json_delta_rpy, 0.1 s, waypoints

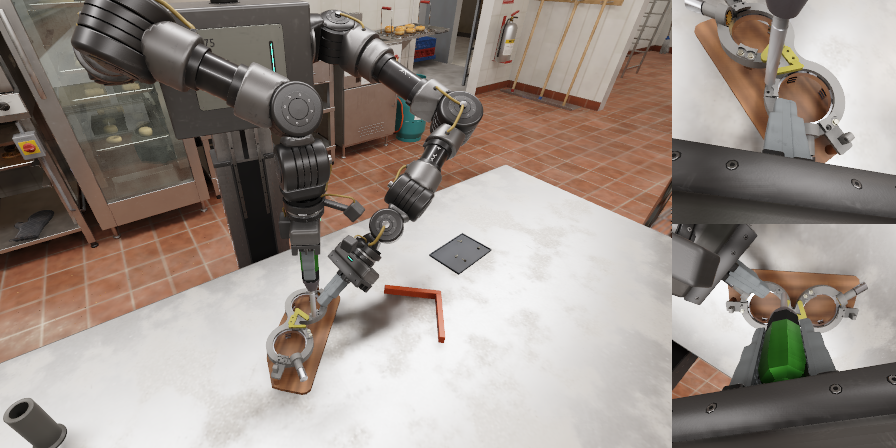R 545 12 189, 1 0 -100, 94 -34 1, 33. L 521 44 56, 13 -76 -63, -99 -17 0, 0. Base. Camera 1018 -119 642, -75 29 -59, 38 93 -2

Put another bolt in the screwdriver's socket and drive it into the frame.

{"right": {"position": {"x": 0.2, "y": 0.4, "z": -2.4}, "rotation": {"roll": 0.2, "pitch": 0.1, "yaw": 0.5}, "grip": 0.01}, "left": {"position": {"x": -0.2, "y": 1.4, "z": -3.1}, "rotation": {"roll": 0.1, "pitch": 0.2, "yaw": 0.6}}, "base": {"forward": -0.1, "left": 0.0, "turn_left": 0.0}}
